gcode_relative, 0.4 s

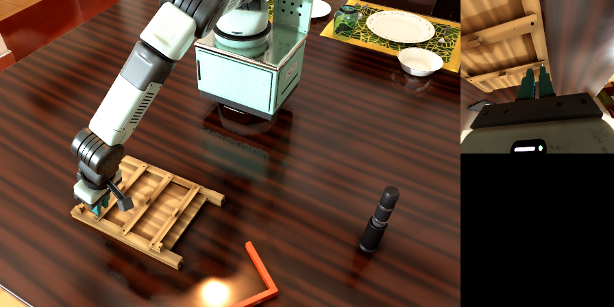R 571 -95 63, 0 -29 -96, 100 -2 0, 13. Camera 919 451 813, -61 -34 -71, -49 87 0

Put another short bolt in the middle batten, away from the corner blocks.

G91 G1 X-65.9 Y-44.4 Z13.5 A12.4 B-0.4 C-3.4 S13.0
